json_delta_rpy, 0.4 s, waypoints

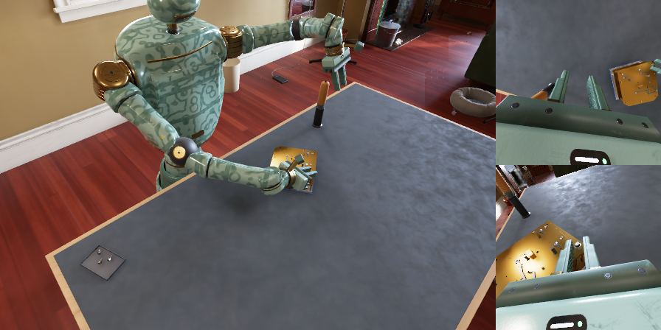R 591 176 104, 8 93 -36, 100 -8 0, 18. L 484 438 309, 30 14 -94, 10 -99 -12, 33. Base. Camera 1026 -527 866, -54 50 -68, 68 74 0

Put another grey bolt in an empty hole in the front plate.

{"right": {"position": {"x": -1.8, "y": -9.3, "z": 39.6}, "rotation": {"roll": -1.2, "pitch": -3.2, "yaw": 1.7}}, "left": {"rotation": {"roll": 0.1, "pitch": 0.0, "yaw": 0.0}}}
